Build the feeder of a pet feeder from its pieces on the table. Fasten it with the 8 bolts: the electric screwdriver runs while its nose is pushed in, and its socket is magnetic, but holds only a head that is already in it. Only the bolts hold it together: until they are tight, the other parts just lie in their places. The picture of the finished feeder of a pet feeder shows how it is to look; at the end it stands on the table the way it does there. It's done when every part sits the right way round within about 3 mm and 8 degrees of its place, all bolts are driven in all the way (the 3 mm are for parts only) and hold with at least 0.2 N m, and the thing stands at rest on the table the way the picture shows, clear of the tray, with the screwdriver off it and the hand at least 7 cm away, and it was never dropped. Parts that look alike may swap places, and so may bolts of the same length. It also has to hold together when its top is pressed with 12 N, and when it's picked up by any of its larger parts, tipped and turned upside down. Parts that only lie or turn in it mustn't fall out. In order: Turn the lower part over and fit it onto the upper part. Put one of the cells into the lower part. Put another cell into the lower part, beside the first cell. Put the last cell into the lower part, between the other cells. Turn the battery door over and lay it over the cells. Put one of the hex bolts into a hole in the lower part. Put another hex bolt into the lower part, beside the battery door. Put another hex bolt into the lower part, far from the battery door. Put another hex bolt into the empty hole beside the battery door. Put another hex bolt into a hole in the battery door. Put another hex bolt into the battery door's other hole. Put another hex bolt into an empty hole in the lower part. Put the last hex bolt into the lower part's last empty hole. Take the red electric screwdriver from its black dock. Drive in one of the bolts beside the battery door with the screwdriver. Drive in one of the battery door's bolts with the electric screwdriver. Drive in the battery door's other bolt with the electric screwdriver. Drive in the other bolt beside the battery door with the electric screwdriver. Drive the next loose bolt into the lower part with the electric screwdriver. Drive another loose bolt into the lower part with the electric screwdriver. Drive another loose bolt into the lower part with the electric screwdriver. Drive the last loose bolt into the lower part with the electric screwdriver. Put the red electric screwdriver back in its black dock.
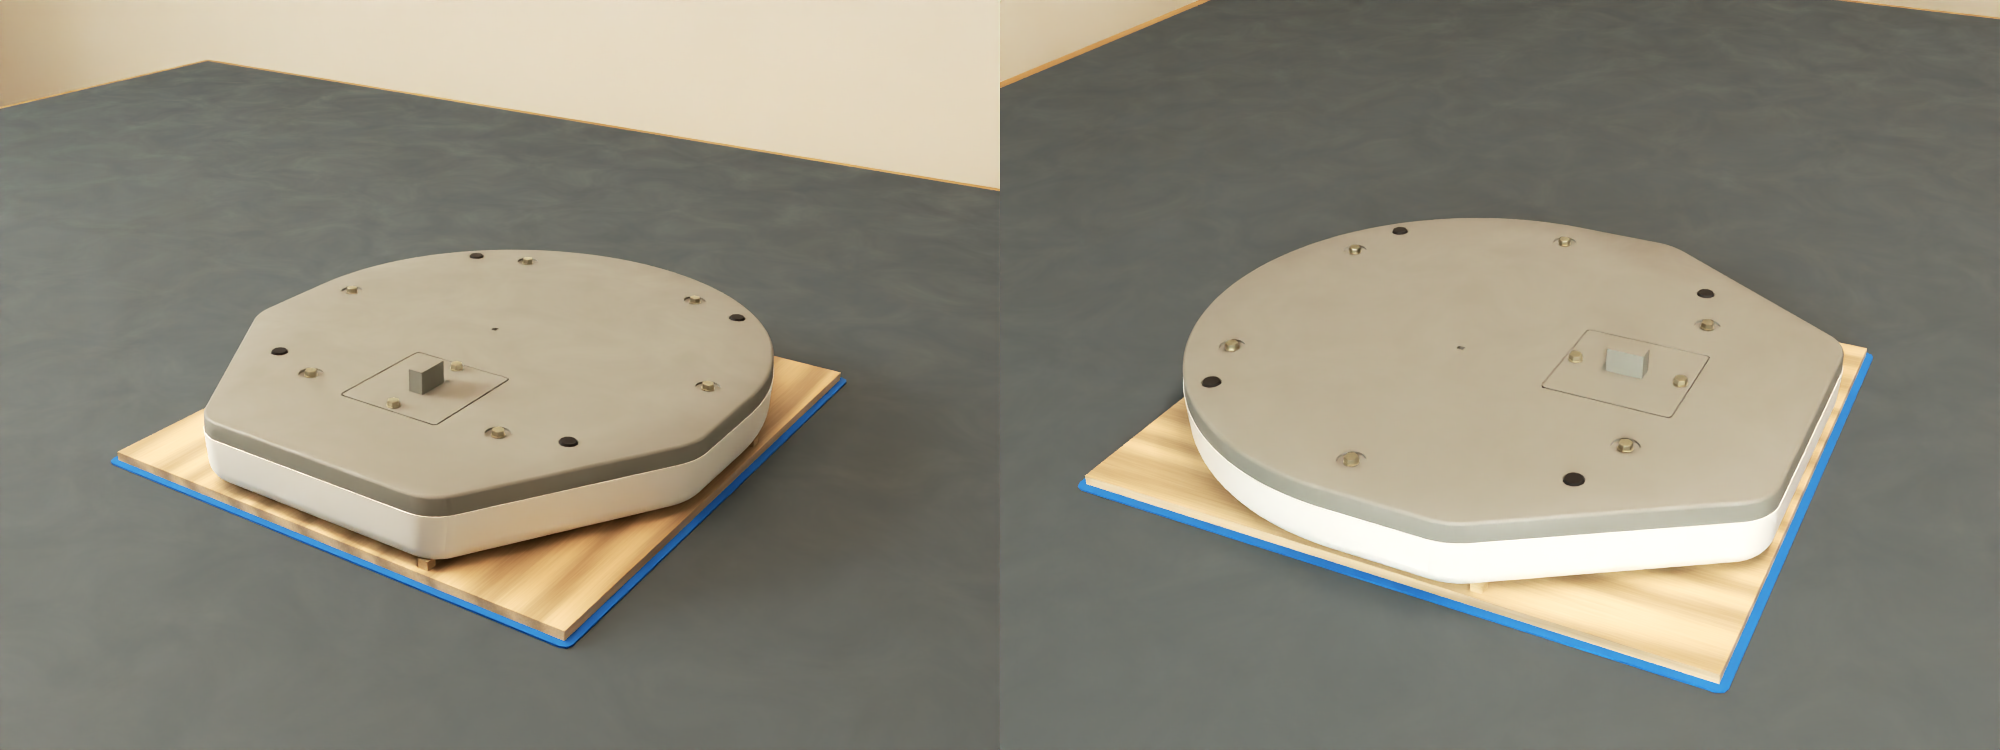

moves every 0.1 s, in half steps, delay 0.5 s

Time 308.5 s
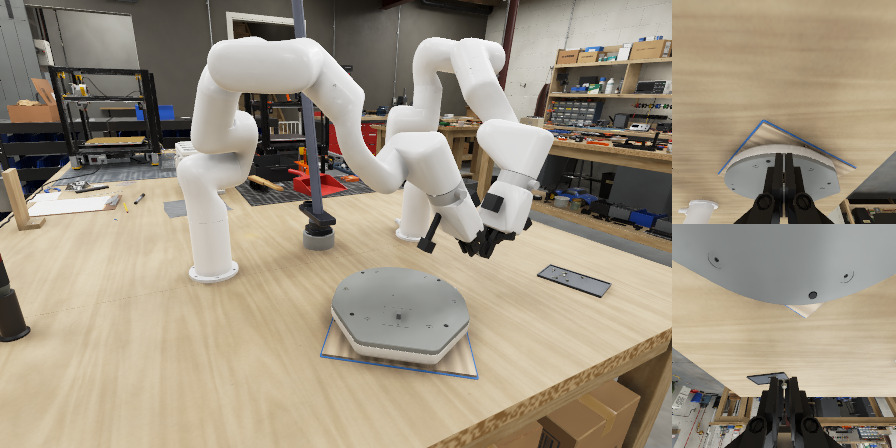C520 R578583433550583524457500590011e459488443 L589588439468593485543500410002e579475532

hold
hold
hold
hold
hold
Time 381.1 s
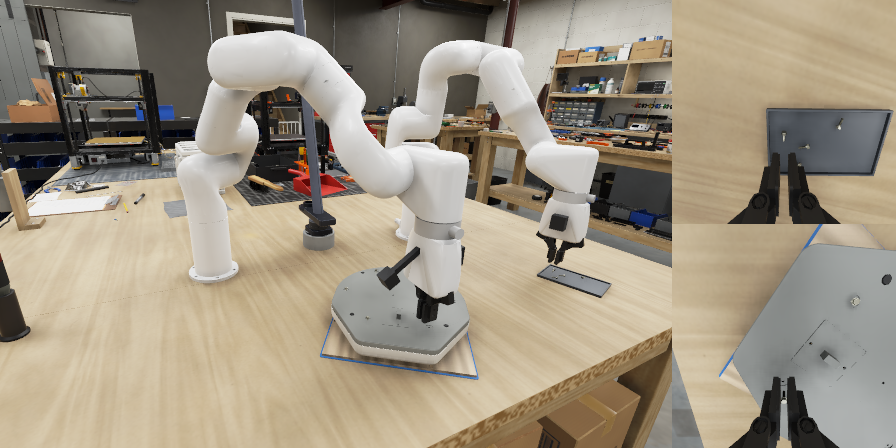C520 R544597389500600501458500591006e463491441 L650604465500600500567500426008e583479512

hold
hold
hold
hold
hold
hold
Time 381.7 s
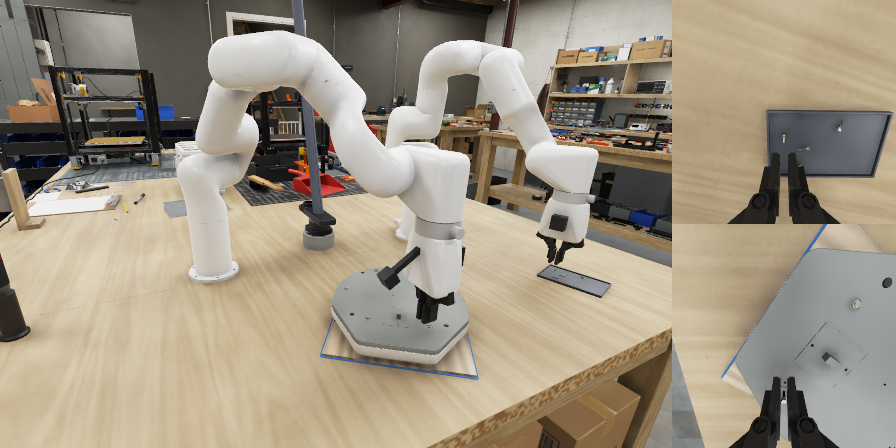C520 R544597388500600500458500591006e463491441 L650604465500600500567500426008e583479512

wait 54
R499502502 L501506498
R497506501 L501512498
R496512500 L500520500
R496514498 L500524500
R496512498 L497528501e500512470
R500508500 L500522500500500500500
L500514500
L500510500
R502500501 L498506499
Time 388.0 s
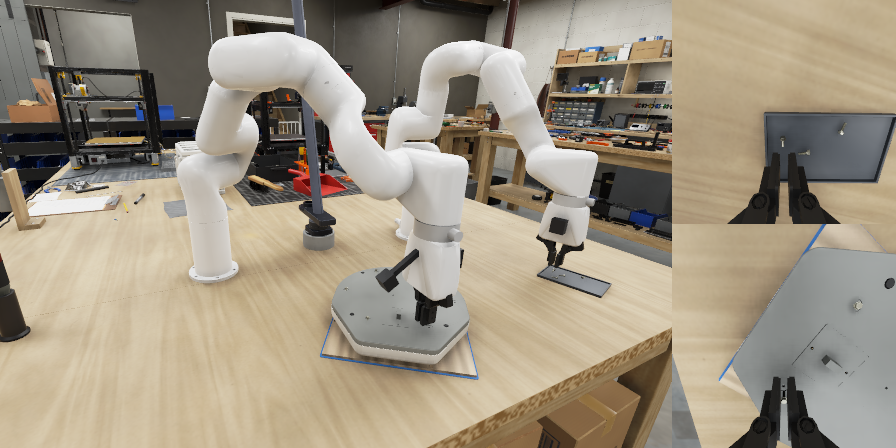C520 R543598388500600500458500591006e463491441 L651607465500600500567500426008e583479510

L500504500
L500504500
R500500500 L500504500
L500504500
L500506500500500500497
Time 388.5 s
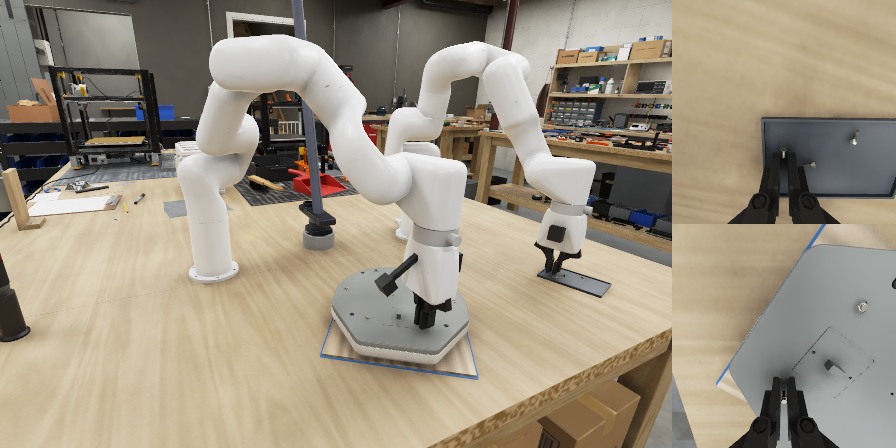C520 R543600388500600500458500591006e464492441 L650611465500600500567500426008e583481505

R500502500
hold
hold
R499502502 L500506500500500500495
hold
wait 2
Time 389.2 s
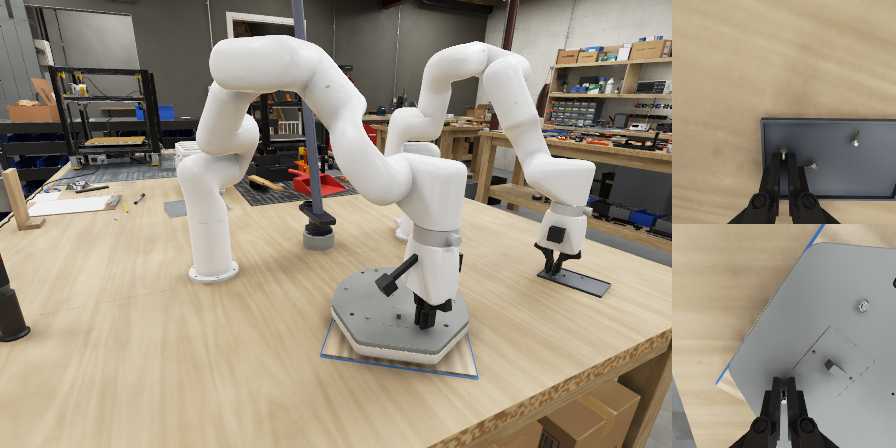C520 R543600388500600500458500591006e464492441 L650612465500600500567500426007e584482504

hold
hold
R500502500
hold
hold
R502500501
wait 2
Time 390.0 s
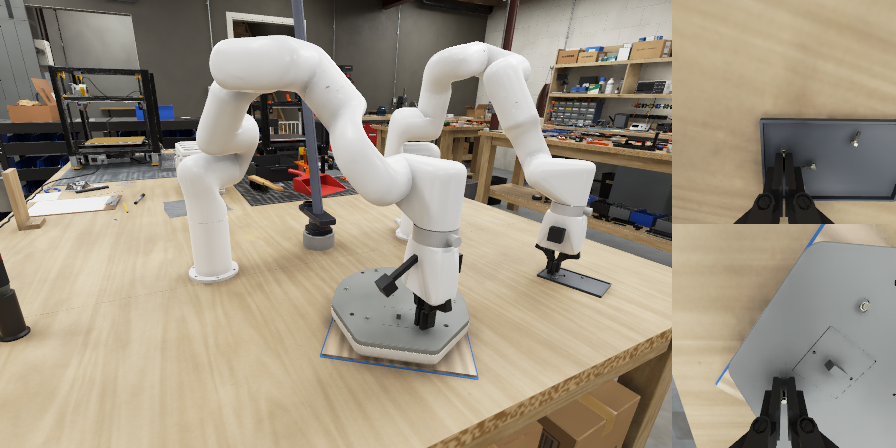C520 R543600388500600500458500591006e464492441 L651612465500600500567500426002e584482504

R500500500
hold
hold
hold
hold
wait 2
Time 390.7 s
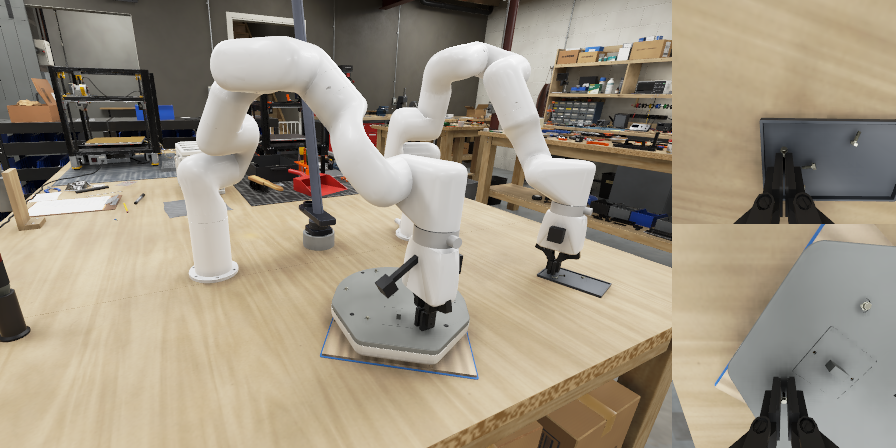C520 R543600388500600500458500591006e464492441 L651612465500600500567500426002e584482504

hold
hold
hold
hold
hold
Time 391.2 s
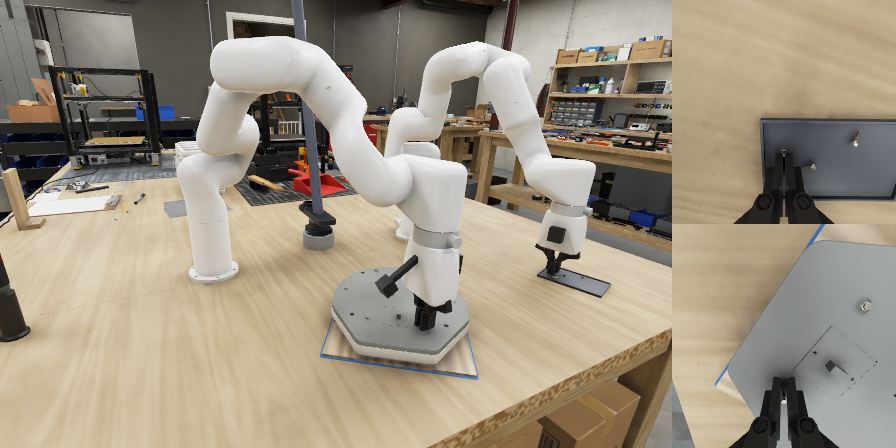C520 R543600388500600500458500591006e464492441 L651612465500600500567500426002e584482504

hold
L498498499
R500502500 L498490499
R500504500 L498474499500504500500
R500506500500500500505 L494462499499510502500
L488458496498518504500
R499502502 L485464494497526505500
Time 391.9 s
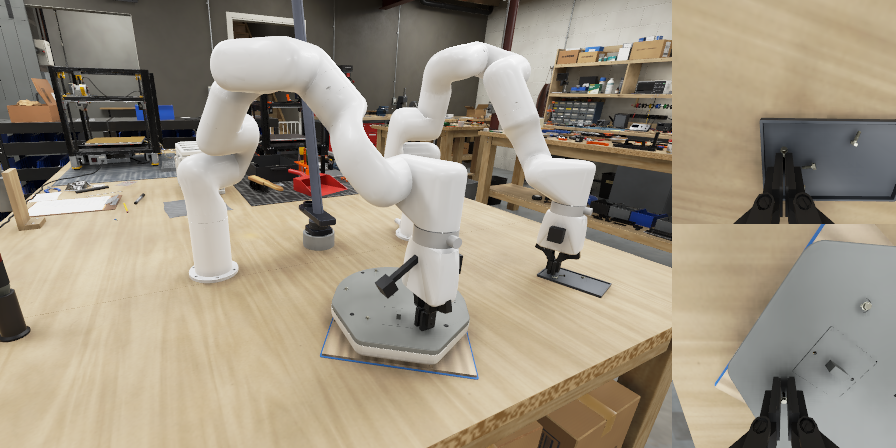C520 R543600388500600500458500591006e464492441 L651612465500600500567500426002e584482504

L482466491496532507500
L478470491495536509500
R500492500 L477472488494536508500
R500482500501500498500 L477478488495536506500
R509468509501500494500 L477484488495538506500
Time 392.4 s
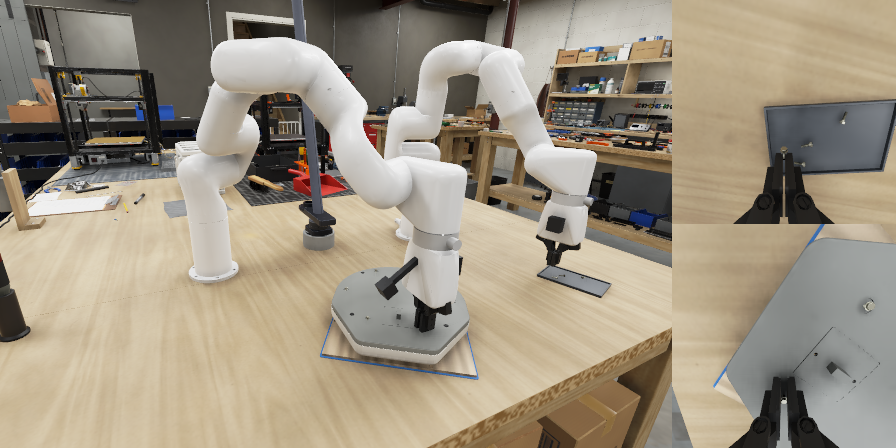C520 R543601388500600500458500591008e465493441 L649604465499600499559500419002e582479511

R517464523504500493500 L475490491495538506500
R533462544507500486500 L478494491492536507500
R544462559510500481500 L478498491492534507500
R552466573511500474500 L476500490490536506500
R558470578512500473500 L476498490491536504500
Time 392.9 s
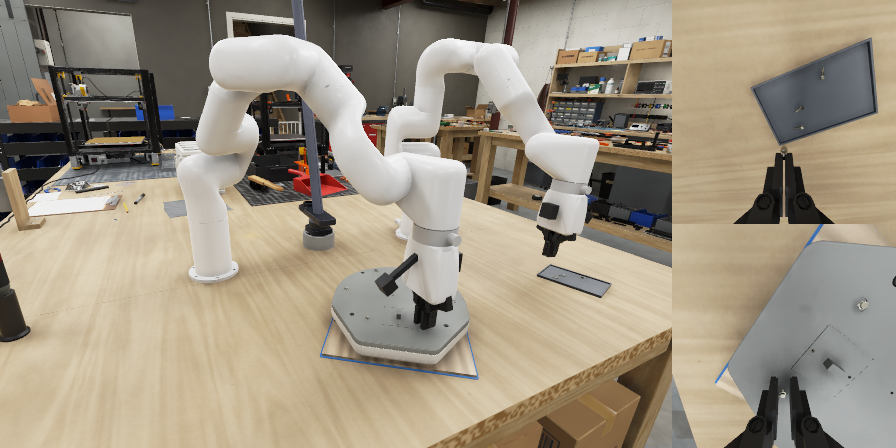C520 R544599389501600500458500591011e464492441 L643597462492600496531498405002e581477519

R560472579513500471500 L475500491491536504500
R557472577512500473500 L476500490490536506500
R557472577512500473500 L478500491488536505500
R559472581515500472500 L479498489486536504500
R553474571514500473500 L477498492489534503500
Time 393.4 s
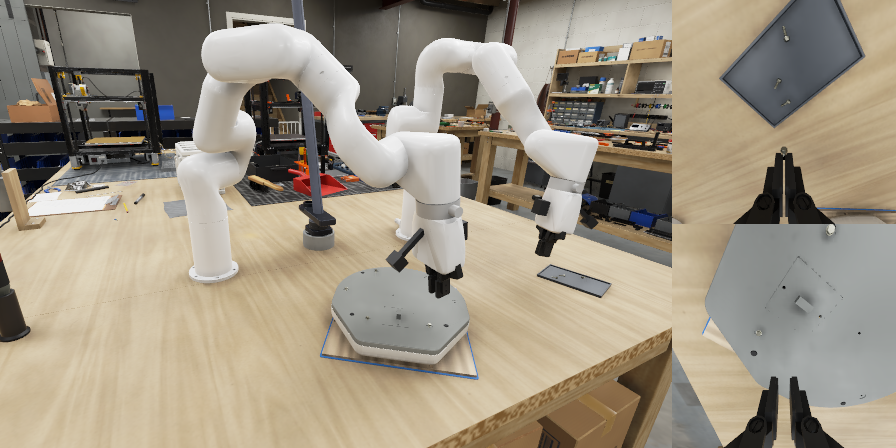C520 R554589403517598508458500591011e459487445 L637596459485598492497492400002e581476521

R544478562510500476500 L477498492489536503500
R535482545508500481500 L478500491486536504500
R523488530506500489500 L476500490486536504500
R510496512503500495500 L476500490486536504500
L477498488486536502500
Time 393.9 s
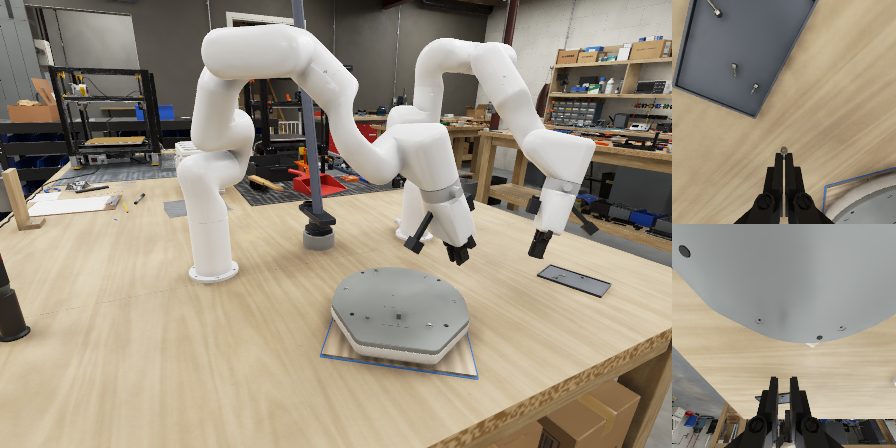C520 R569582424541589519458500591011e456485448 L631596457478597489466481408002e581476522

L479498489484534501500
L476498490485534503500
L478498491485534503500
L479498489483534502500
L478498491483532502500
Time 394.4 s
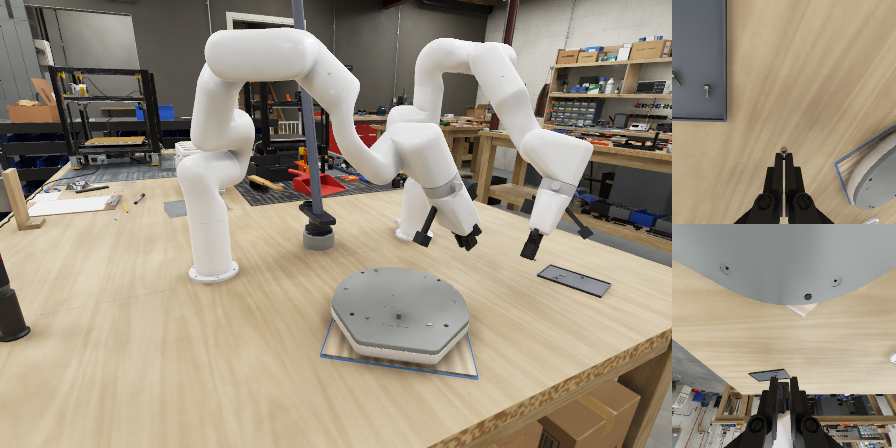C520 R576579432551583524458500591011e457485448 L625596454471595486439470426002e580476522

L474498489483534502500
L476498490482534500500
L476500490482534500500
L477500492481532501500
L475500491481532501500
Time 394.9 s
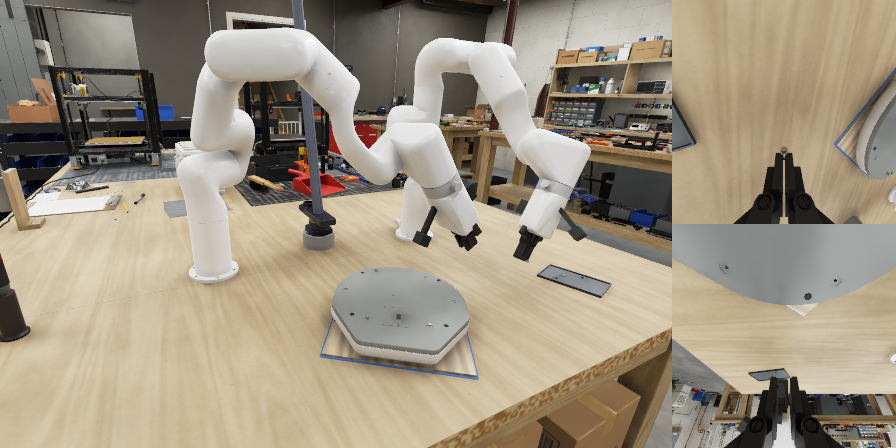C520 R576579432551583524458500591011e456485448 L619595451464592483421460454002e580476522

L478498491479532500500
L476498490479532500500
L478496491479532500500
L476496490479532500500
L478494491480530499500
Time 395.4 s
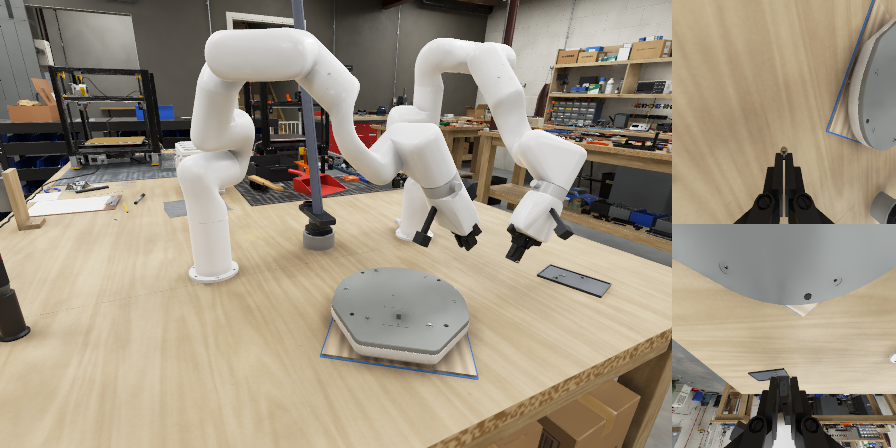C520 R576579432551583524458500591011e456485448 L613595448458589480412455487002e580476521

L478494491479530498500
L478494491478532500500
L476494490478532500500
L479492489476530499500
R502500501 L479492489476528499500
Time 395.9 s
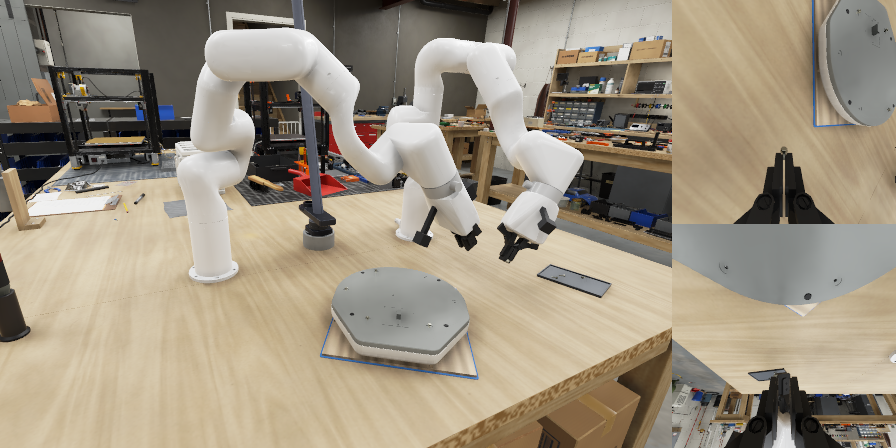C520 R576579432551583524458500591011e456485448 L607594446452585477413456521002e580476521

R504504502 L478494491476528499500
R505506503 L475494491476530499500
R505510503 L475494491476530499500
R506508501 L474494489474528498500
R508510502 L477494488474528498500
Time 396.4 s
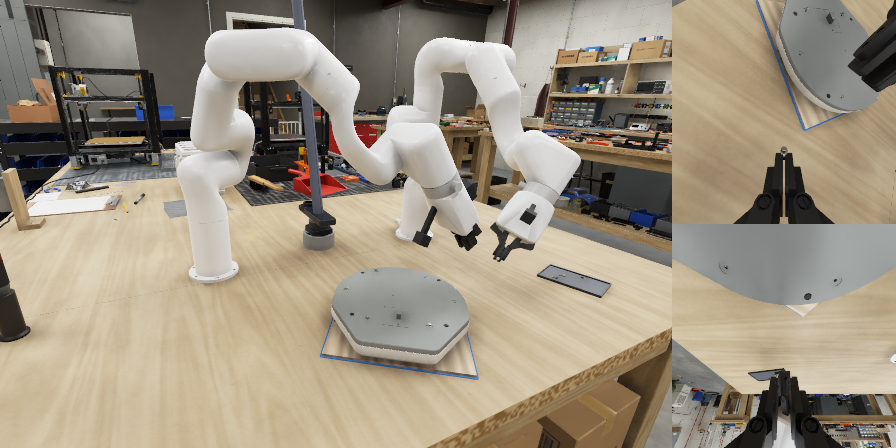C520 R576579432551583524458500591011e456485448 L601592443446580474422465553002e579476521

R508510502 L478494491474528498500
R507510504 L481494490477524497500
R506510501 L482496491479522498500
R504506502 L485496494483518498500
L492498498489512499500
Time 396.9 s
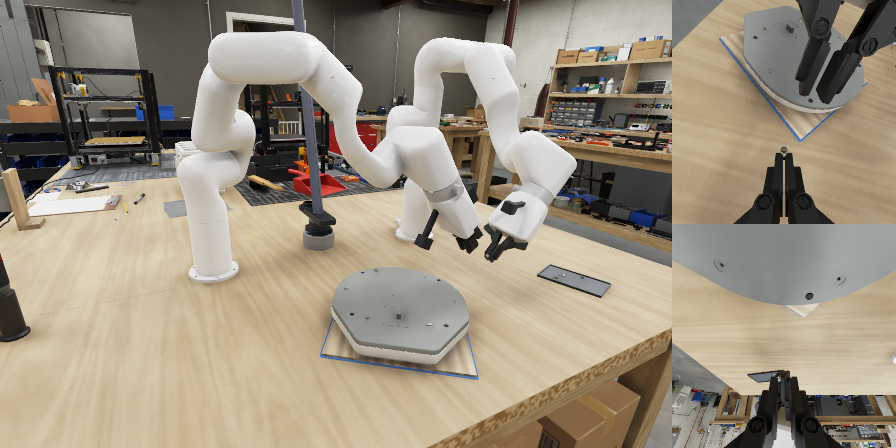C520 R577581433550583524457500591011e458486448 L594591440441575472439482577002e579476521

R499502502 L496498500
hold
hold
hold
hold
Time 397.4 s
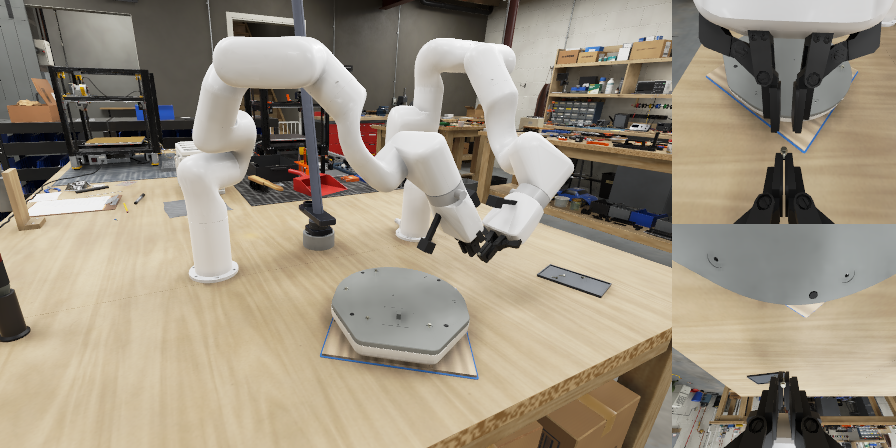C520 R578583433551583524458500591011e460487447 L590589438437571470456499590002e579476520

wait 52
R502502501
R504506502
R505508503
R507508504
R508508502
R507510504
R506510501
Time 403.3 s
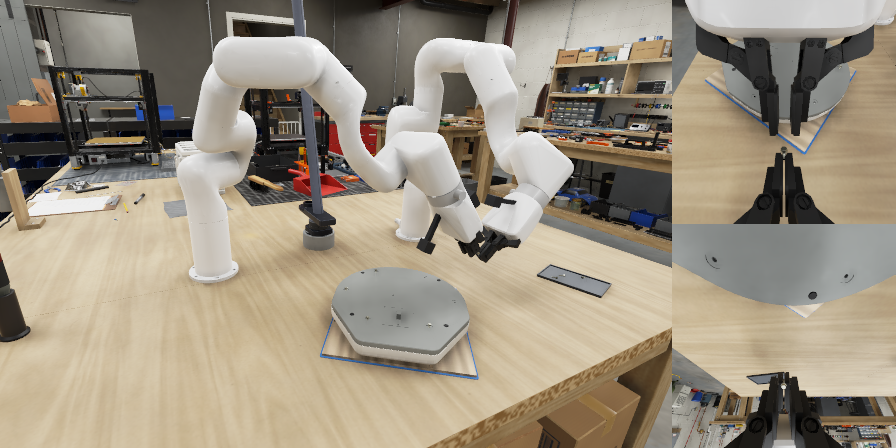C520 R578583433551583524458500591011e460487447 L590589438436571470458500591002e579476520

R507510504
R506510501
R505508503
R504506500
R503508504
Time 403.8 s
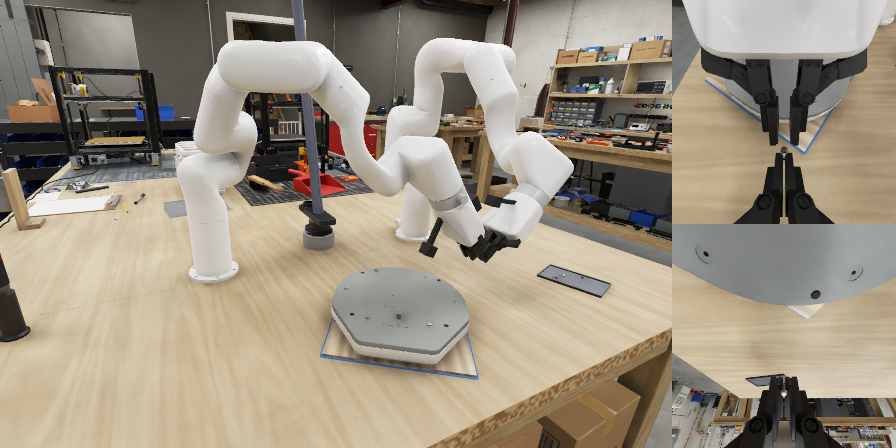C520 R580586434550583524458500591011e462489446 L589589438436571470458500591002e579476520

R503508504
R500500500 L500500500
hold
hold
hold
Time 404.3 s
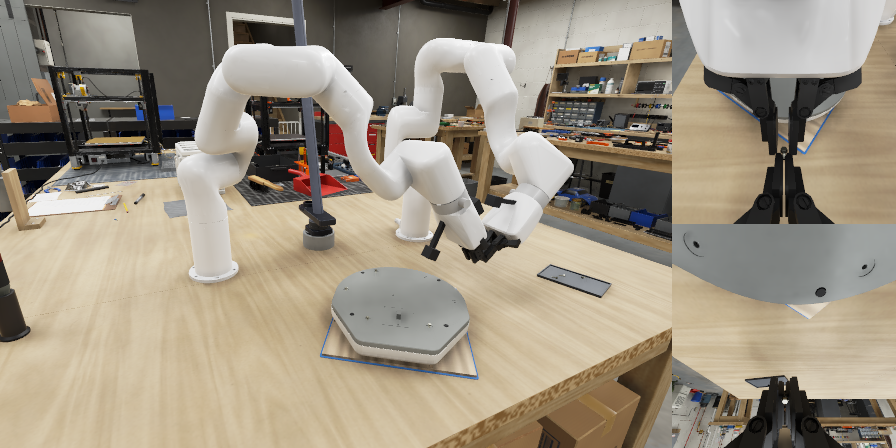C520 R582587435551583524457500591011e464490446 L590589438436571470458500591002e579476520

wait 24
R499500502500500500495
hold
hold
hold
hold
hold
R500500500500500500497
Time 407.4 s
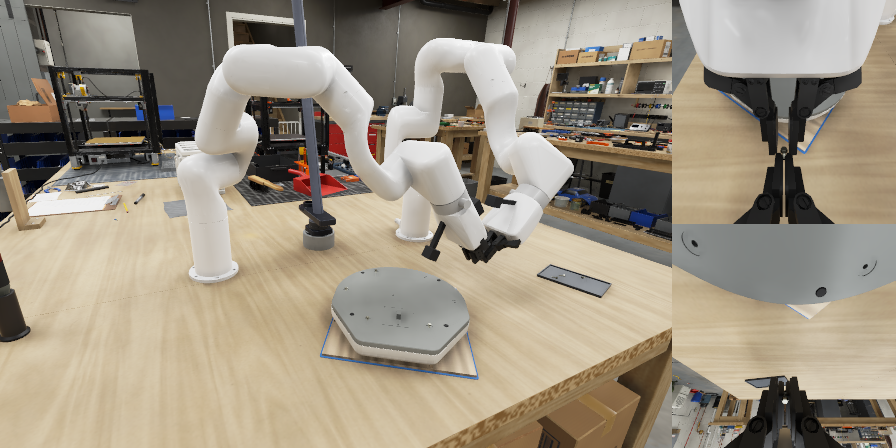C520 R582588435551583524458500591011e464490446 L590590438436571470458500591002e579476519

hold
hold
hold
hold
hold
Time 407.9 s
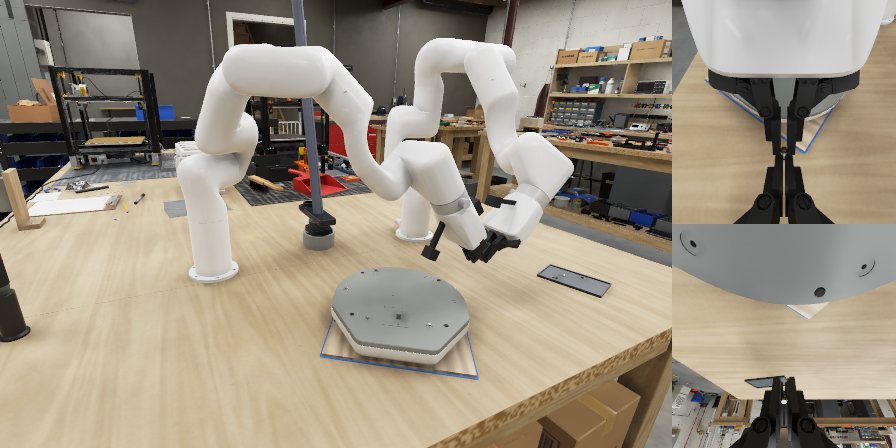C520 R582588435551583524458500591006e464490446 L590590438436571470458500591002e579476519

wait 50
L500500500500500500514
L500500500500500500503
hold
R498498499 L502500501
R496494498 L507500504
R491490495498496499500 L517502507504496500500
R488488493494492499500 L522504509508492502500
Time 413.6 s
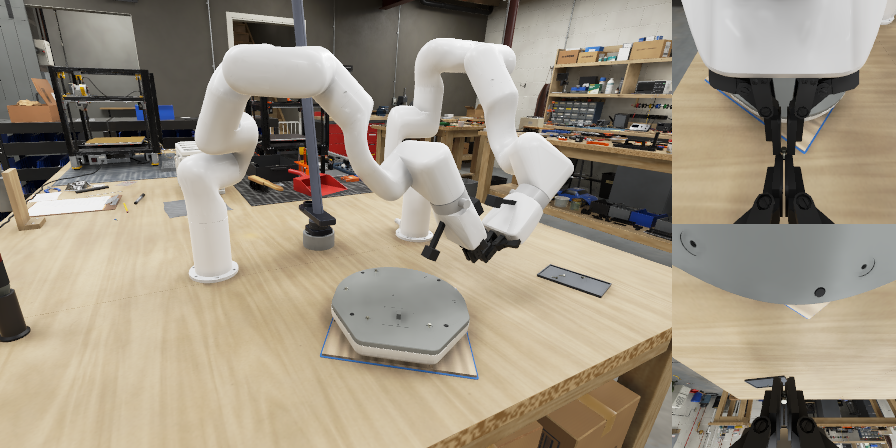C520 R582588435551583524458500591006e464490446 L590590438436571470458500591003e579476519

R486490493489484499500 L522504509513486505500
R487492495486478497500 L522504509520480506500
R486500493484472496500 L519502508524476506500
R488502493482468495500 L515502506526474507500
R487502491480468496500 L513502505528474508500
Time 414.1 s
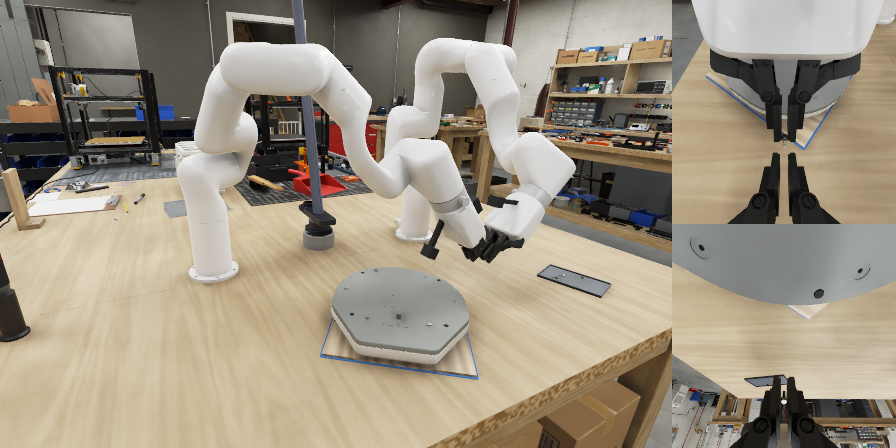C520 R580586434551583524456501590006e463489446 L592590439437572471456498590008e579476519

R486504493480468496500 L515502506528474508500
R488504493480468496500 L515504506528474508500
R489502492481468497500 L516504504526474507500
R488502493481468497500 L513506505526474507500
R488504493481466497500 L515504506526472507500
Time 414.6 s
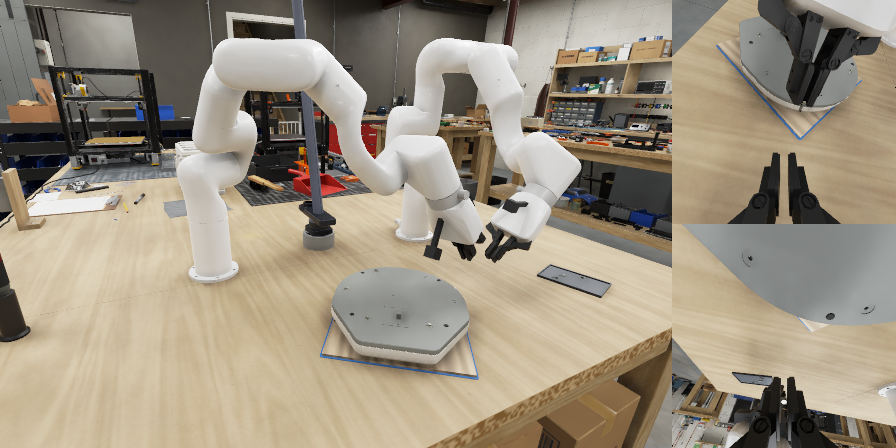C520 R577585432548585523437515576006e460488446 L597591441438573472440479577008e580476519

R487504491482468495500 L515502506526472507500
R487502491482468495500 L515502506526472507500
R488504493483466498500 L513502505526472507500
R488502493483466498500 L515504506527472505500
R489504492481466497500 L516502504527472505500
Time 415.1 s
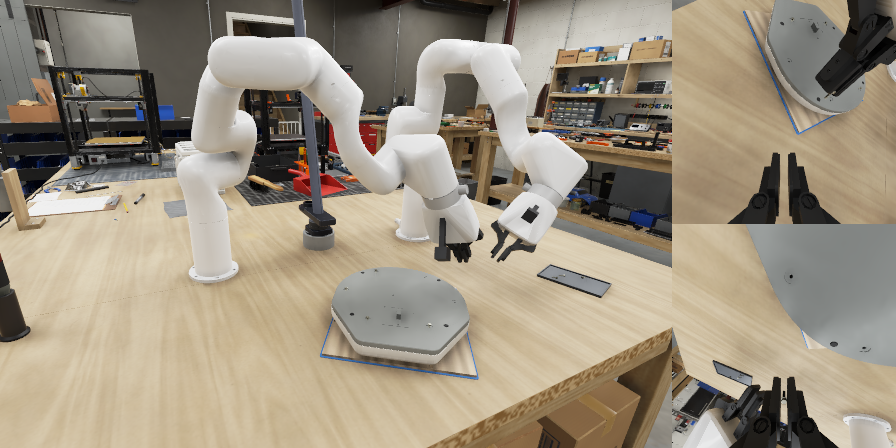C520 R573586431544587521419529550006e459487445 L601592443439576476426458553008e581477517

R488504496481466497500 L515504506527472505500
R488502493483468498500 L513502505524472506500
R485502490484468496500 L515502506527472505509
R486504493484466496500 L516504504527472505500
R487504495485464499500 L514504503525470504500
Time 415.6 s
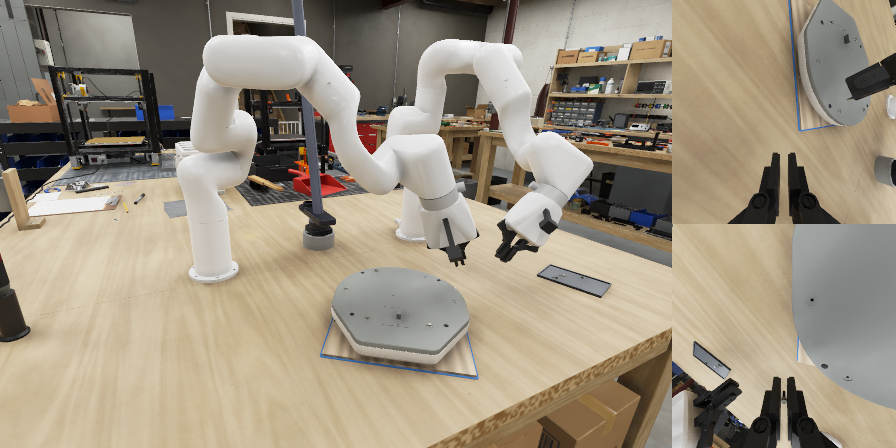C520 R570587428541589520409538518006e457487444 L605593444441578479419444520008e581477515

R489502492485466499500 L513504505525470504500
R489502492486466497500 L513504505525470504500
R487506495485464499500 L514504503525472504500
R485504490485466499500 L513502505523472503500
R487502491485466499500 L515500506523470503500
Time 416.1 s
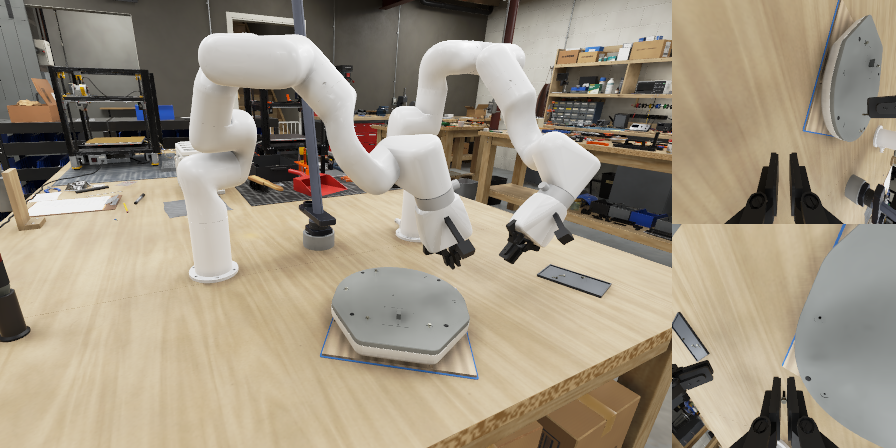C520 R567588427538591518410541484006e456486443 L609593445442580482422440485016e582478513

R487502491486466497500 L514502507525470504500
R488502493486464497500 L515502506526472502500
R488502493485464499500 L513502505526472502500
R489502492487464500500 L516500504524470501500
R489504492487464500500 L515502506524470501500
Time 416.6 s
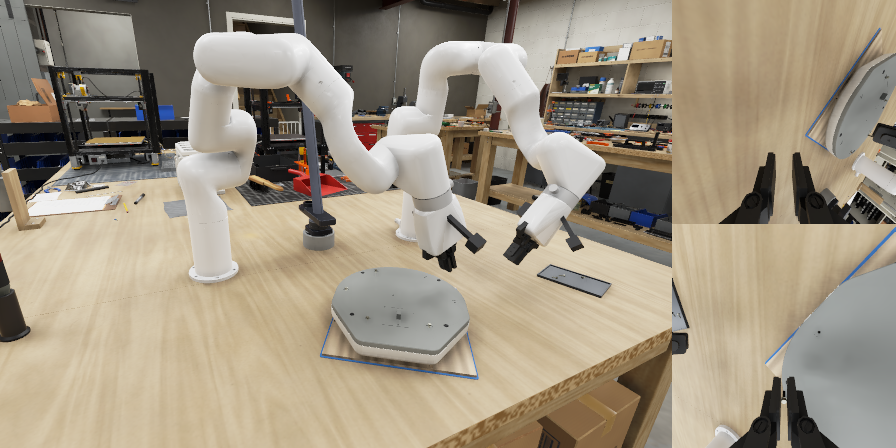C520 R563589424534593517421538451006e454486442 L612594447444581484432444452017e582479511

R489504492488464498500 L515502506522470500500
R488504493488464498500 L512504504521470502500
R487504491487466500500 L513502505521470502500
R486504493487466500500 L515502506524470501500
R487504495488464501500 L515502506524470501500
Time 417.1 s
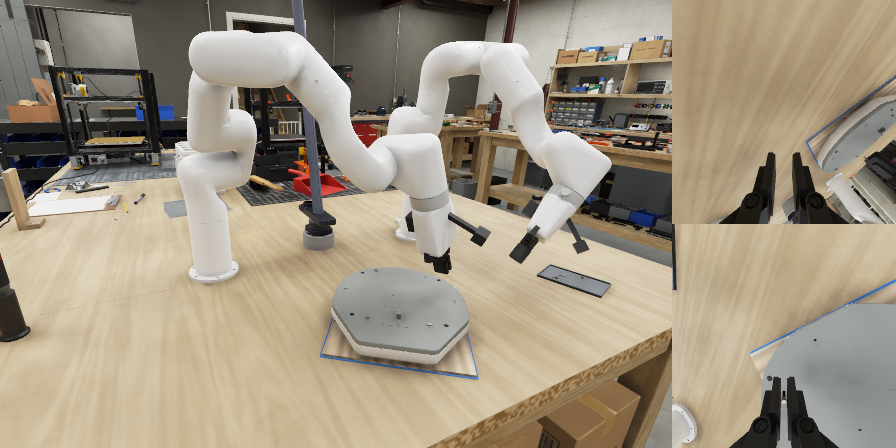C520 R560590422530594515442531424006e453485441 L616595448446583488450457425017e583479510

R489504494491470500500 L509504505520476501500e496504486
R494502495496482500500 L507504504512486499500
L503500499503496499500
L502500501
hold
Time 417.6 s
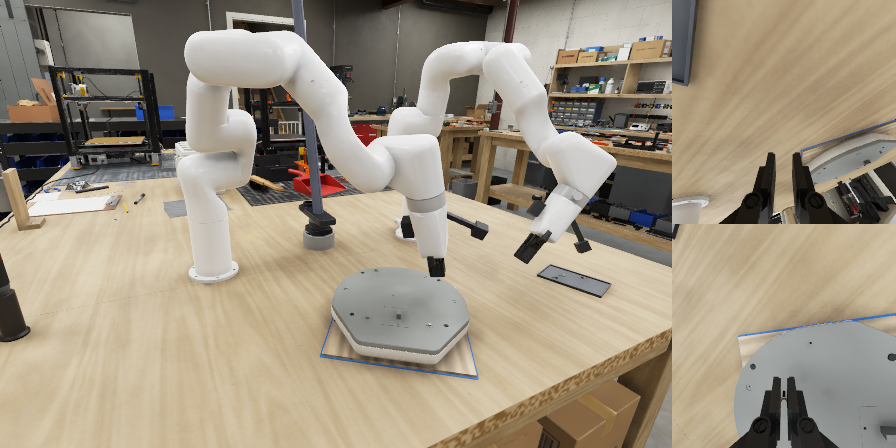C520 R557591420527595513471521407006e452485440 L620595450448585491475474407017e583480508

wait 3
R498500499498496499500 L502500501503496499500
R495500497494482499500 L508502502511484501500
R489502494491470500500 L513502505520474501500
R488502493489464499500 L515502506522470500500
R485502490488464501500 L513500505521470500500
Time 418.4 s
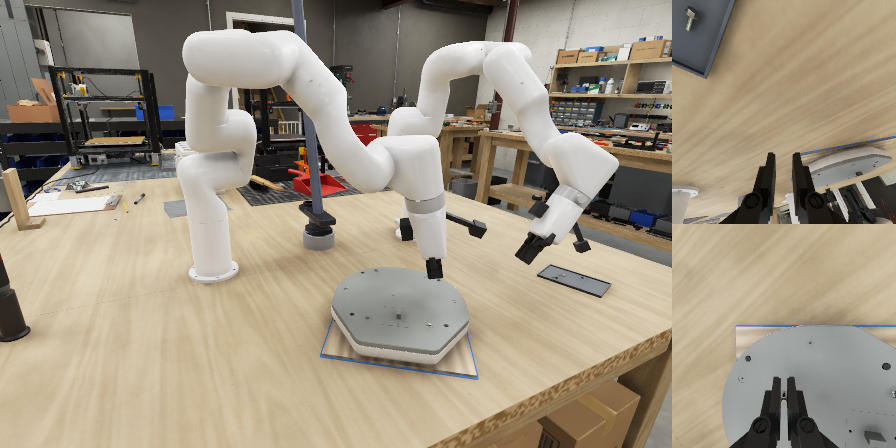C520 R555591419525596513481518403006e451485439 L621596450448585492483481403017e583481506

R487502491488462501500 L513500505523468499500
R489502492490462502500 L514498503523468499500
R489504492491464500500 L512498504521470500500
R488504493491464500500 L515498506522470498500
R486504493490464502500 L515498506522470498500
